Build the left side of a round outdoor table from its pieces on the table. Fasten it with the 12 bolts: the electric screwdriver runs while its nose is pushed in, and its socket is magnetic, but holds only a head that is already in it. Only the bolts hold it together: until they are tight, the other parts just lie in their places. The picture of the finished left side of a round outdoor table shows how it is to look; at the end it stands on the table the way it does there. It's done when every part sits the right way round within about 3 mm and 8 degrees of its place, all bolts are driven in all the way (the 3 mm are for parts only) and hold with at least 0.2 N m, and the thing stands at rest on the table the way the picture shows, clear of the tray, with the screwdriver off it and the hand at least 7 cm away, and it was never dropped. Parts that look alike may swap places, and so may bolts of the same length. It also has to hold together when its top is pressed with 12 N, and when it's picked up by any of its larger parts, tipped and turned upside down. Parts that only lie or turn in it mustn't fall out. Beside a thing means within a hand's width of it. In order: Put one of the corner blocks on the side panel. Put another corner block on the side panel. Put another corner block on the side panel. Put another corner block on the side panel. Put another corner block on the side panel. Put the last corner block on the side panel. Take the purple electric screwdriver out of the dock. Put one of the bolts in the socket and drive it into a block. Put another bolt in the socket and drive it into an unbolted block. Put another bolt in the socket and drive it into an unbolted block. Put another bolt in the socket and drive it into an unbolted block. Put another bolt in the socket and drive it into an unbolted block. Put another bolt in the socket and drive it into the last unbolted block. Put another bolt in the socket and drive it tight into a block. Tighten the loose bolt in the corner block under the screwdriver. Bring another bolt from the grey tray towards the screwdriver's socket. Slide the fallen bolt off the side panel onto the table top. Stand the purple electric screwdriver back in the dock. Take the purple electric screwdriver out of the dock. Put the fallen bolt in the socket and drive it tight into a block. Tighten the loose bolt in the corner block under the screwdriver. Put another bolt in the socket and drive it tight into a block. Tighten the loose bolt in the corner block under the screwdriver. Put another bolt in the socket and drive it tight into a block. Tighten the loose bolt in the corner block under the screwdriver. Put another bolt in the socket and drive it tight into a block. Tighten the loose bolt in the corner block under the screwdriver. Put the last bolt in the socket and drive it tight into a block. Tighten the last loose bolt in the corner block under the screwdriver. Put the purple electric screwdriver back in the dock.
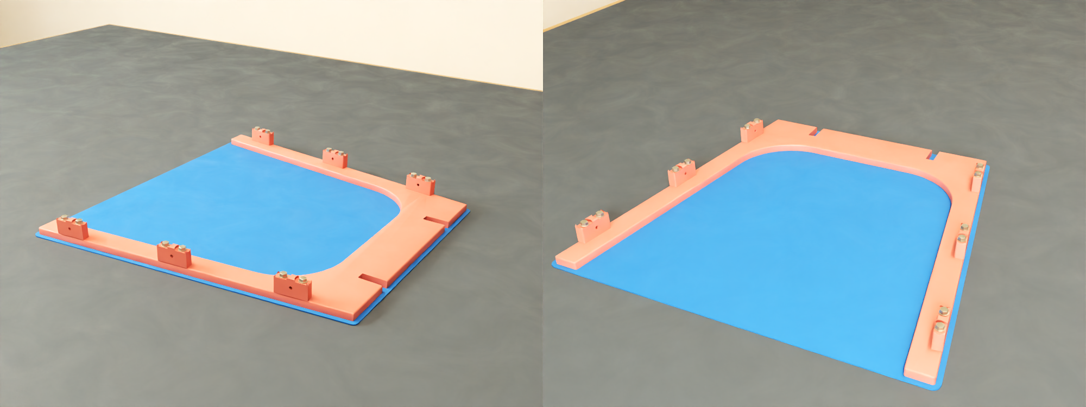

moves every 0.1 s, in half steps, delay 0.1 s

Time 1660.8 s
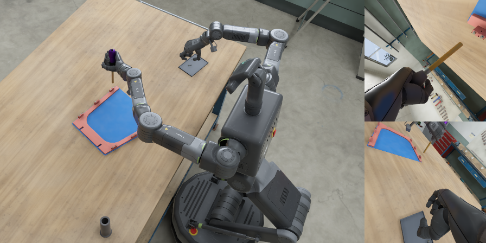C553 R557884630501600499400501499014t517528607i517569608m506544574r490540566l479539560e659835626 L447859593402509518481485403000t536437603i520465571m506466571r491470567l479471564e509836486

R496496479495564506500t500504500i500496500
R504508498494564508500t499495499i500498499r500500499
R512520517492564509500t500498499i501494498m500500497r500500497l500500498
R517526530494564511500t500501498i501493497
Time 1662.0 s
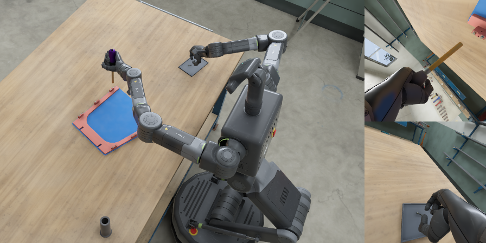C553 R562896641479598497470496595004t518533606i518560607m506544572r490540564l479539558e659837626 L447859593402509518481485403000t536437603i520465571m506466570r491470567l479471565e509836486

R508506509497516503500
R506504502499510502500m500500501r500500501
R504502501500506500500 Lm499490488
hold
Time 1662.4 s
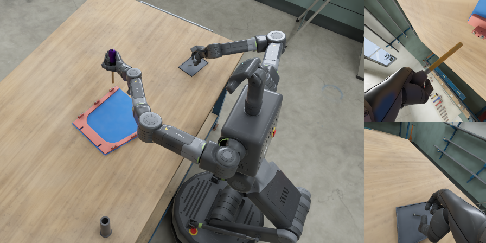C553 R564899644476597498483498598005t518533606i518561607m506544574r490540565l479539559e658838626 L447859593402509518481485403000t536437603i520465571m506466570r491470567l479471565e509836486

R501500498
Li502491486
hold
Lr499489487
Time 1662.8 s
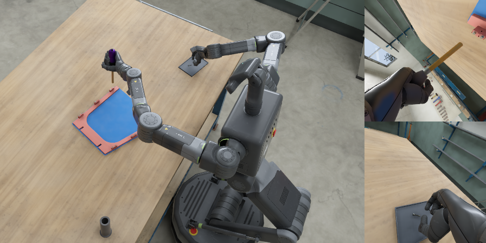C553 R564899645476597499484498599005t518533606i518561607m506544574r490540566l479539560e658838626 L447859593402509518481485403000t536437603i520465571m505466571r491470567l479471565e509836486

Lm500490488
hold
hold
hold
Li501491486
Lr499489486
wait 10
Lm500491487
hold
hold
hold
hold
hold
hold
hold
R497504495
R492512494
R488518493e485506503
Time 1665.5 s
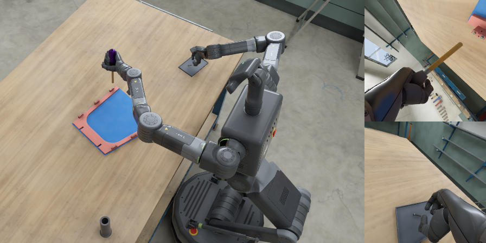C553 R564900644476597498484498599005t518533606i518561607m506544574r490540566l479539560e657838626 L447859593402509518481485403000t536437603i520465571m506466571r491470567l479471565e509836486

R487516494502498501500 Le503500505
R491510495
R494512495
R494500498
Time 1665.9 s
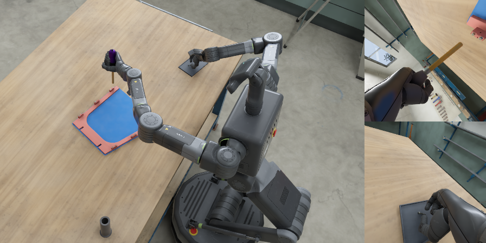C553 R561904643476597499483497599005t518533606i518561607m506544574r490540566l479539560e655841627 L447859593402510518481485403000t536437603i520465571m506466571r491470567l479471565e509836486

hold
R501504496
R501508496 Lm500490488
R500510497
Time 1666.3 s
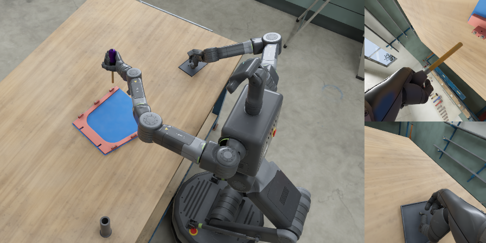C553 R561905643476597499483497599005t518533606i518561607m506544574r490540566l479539560e654841627 L447858593402509518481485403000t536437603i520465571m506466571r491470567l479471565e509836486

R501508498
R501508498
R501510498
R501510498
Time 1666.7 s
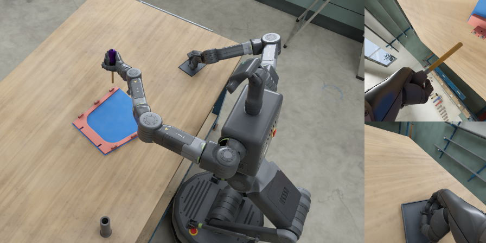C553 R561907643476597499483497599005t518533606i518561607m506544574r490540566l479539560e654842627 L447859593402509518481485403000t536437603i520465571m506466571r491470567l479471565e509836486

R503510497
R503512497
R501514498
R501514498t499500501i500499500 Ll500489483
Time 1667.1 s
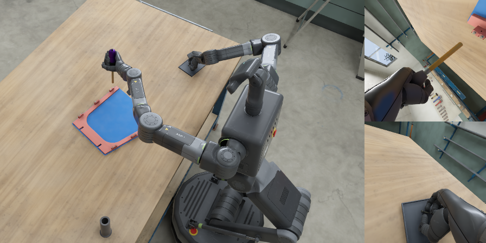C553 R561908643475597499483497599004t518534605i518561607m506544574r490540566l479539560e654843627 L447858592402509518481485403000t536437603i520465571m506466571r491470567l479471565e509836486

Rt500506499i501494498m500500498r500501498l500500498
Rt501511496i502489495m500500497r500500497
Rt501513495i502487494m500500497l500500497
Rt501512495i502489494m500500497r500500497
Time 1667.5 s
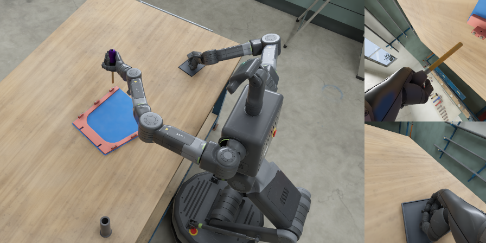C553 R561909644475597499483497599000t519540602i519555604m506544572r490540564l479539558e653843627 L447859593402510518481485403000t536437603i520465571m506466571r491470567l479471565e509836486

Rt501510496i502491496m500500497r500500497l501501497 Ll500490482
Rt501512495i502489495m500500497
Rm500500497r500500497l501501498
Rt501512494i502488494m500500497l500500498
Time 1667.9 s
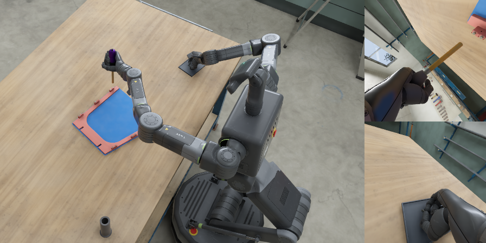C553 R561908643475597499483497599000t519541603i519555604m506544568r491540561l479540555e653843627 L447859593402509518481485403000t536437603i520465571m506466571r491470567l479471565e509836486

Rm500500497r500500497l500500498 Lr498489486
Rt501513493m500500497r499501497l500500498
Rm500500497
Rm500501498l500501499
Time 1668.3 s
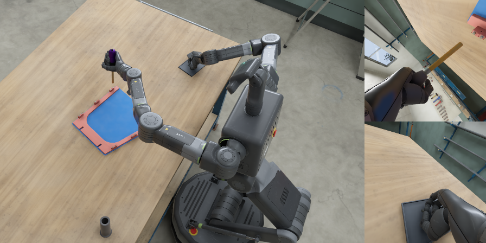C553 R561908643475597499483497599000t519541603i520554605m506544565r490540557l479540552e653843627 L447859593402509518481485403000t536437603i520465571m506466571r491470567l479471565e509836486

Rr500501499 Lm499491487
Rm500501499r500502499l500501499
Ll499490482
Rl500501499 Lr499489485
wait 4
R503506497
R503498497 Lm500490488
R501490498 Ll500490482
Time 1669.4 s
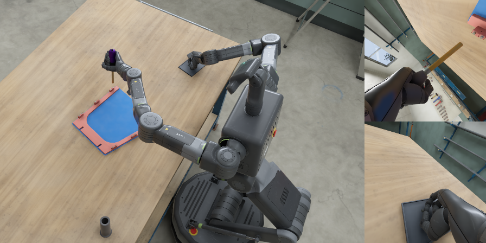C553 R561908643475597499483497599000t519541603i520554605m506545562r490543556l478542551e653843627 L447859593402509518481485403000t536437603i520465571m505466571r491470567l478471565e509836486

R501482498t501513492 Lr499489486
R500476497t502513491
R500476497i502488492
R500482497
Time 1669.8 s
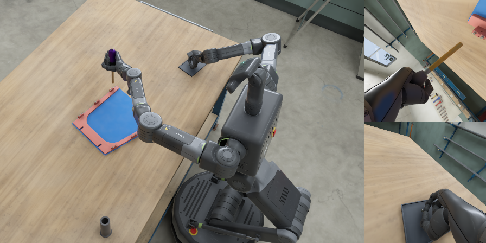C553 R561906644476597499483497599000t519542604i520554606m506545562r490543556l478542551e654842627 L447859593402509518481485403000t536437603i520465571m505466571r491470567l479471565e509836486

hold
R501494498
hold
Lm500491487
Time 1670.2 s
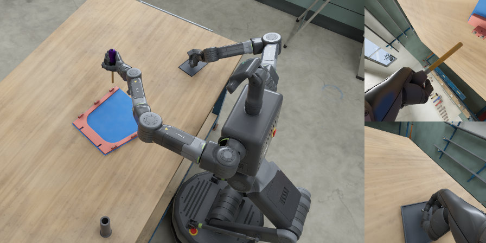C553 R561904644476597499483497599000t519542604i519554606m506545562r490543556l478542551e654842627 L447859593402509518481485403000t536437603i520465571m505466571r491470567l479471565e509836486

Ri503488493
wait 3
Rt502513490
hold
R501492498
R500480497 Li501491487
R495464491497496503500
R486456479493490502500
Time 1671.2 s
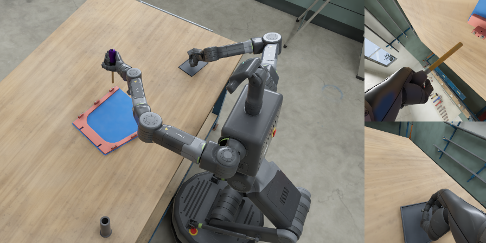C553 R560903644476597499483497599000t519541604i519554606m506545562r490543556l478542551e654841627 L447859593402509518481485403000t536437603i520465571m505466571r491470567l479471565e509836486

R473456457488482506500 L505496491501500498500
R457466436480472509500e492492504 L511494483505498497500
R446474420474464513500 L520490470511496493500
R444478413473462514500 L531484453515496491500
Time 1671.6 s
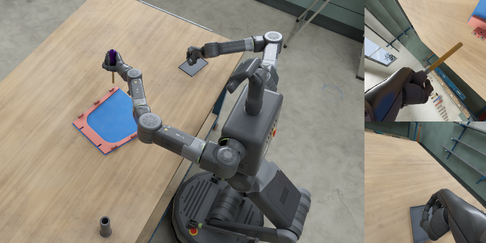C553 R555895636473595488472504596000t519541604i519554606m506545562r490543556l478542551e654839627 L448858592402510518481487403000t536437603i520465571m505466571r491470567l479471565e508836484

R443480412474460513500 L539480436520494488500
R440480412474460513500 L548476423525492485500i501491486e475516420
R440480415473460514500 L554476415528490484500
R440480418473462514500 L554478412530490486500
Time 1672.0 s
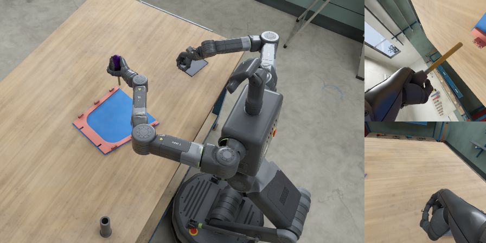C553 R545892620471590466450516585000t519541604i519554606m506545562r490543556l478542551e649842628 L453856583402514516483498401000t536437603i520465571m505466571r491470567l479471565e504839471

R443482418473462514500 L554476412531490484500e491526423
R441484414473462514500 L555476411531490484500m500490488
R441484414473462514500 L558474410530490483500
R440482415474462513500 L559474409530490483500l501490482e502522432
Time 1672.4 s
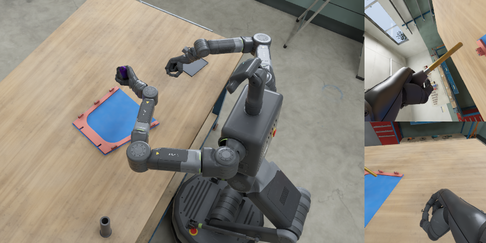C553 R533888603476579443428524565000t519541604i519554606m506545562r490543556l478542551e640847629 L464852566403521514490520403000t536437603i520465571m505466571r491470567l479471565e501844454

R439480417474462513500 L558474410531490484500
R436480414473462514500e415536487 L559478412531490484500
R440484418474464513500 L556492432527490486500
R449486427478468511500 L549516465519492490500
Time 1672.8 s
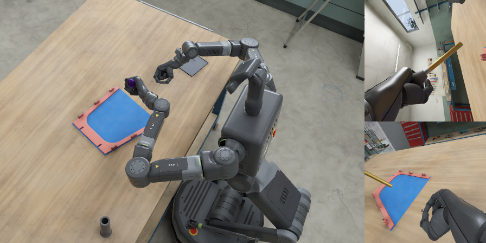C553 R521884585487565425411527538000t519541604i519554606m506545562r490543556l478542551e625854627 L476848548405528514499541409000t536437603i520465571m506466571r491470567l479471565e502849441

R460488439482474509500 L538532498512494492500l500490482e507532516
R471492453487480507500 L526532516
R481492469491488505500 L516522518
R488494480495492503500 L510514513
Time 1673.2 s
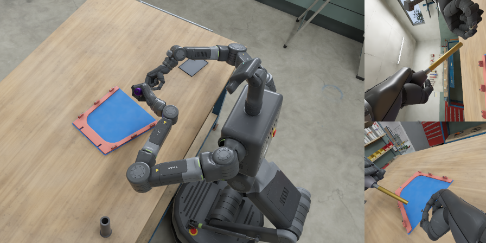C553 R511881570501552414404524513000t519541604i519554606m506545562r490543556l478542551e612860623 L484852543406533514506552415000t536437603i520465571m506466571r491470567l479471565e504855441

R493496487496496502500 L505508507
R498498490 L503502503
L502500501l499490482
R503496497
